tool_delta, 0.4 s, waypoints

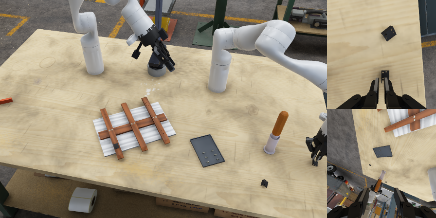R 25 661 888, 59 75 -31, 5 35 94, 51. L 607 961 698, 0 100 0, 92 0 -38, 10. Camera 1014, 0 71 70, 100 0 0

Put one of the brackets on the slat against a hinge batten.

R500500500 L499500526500500500501
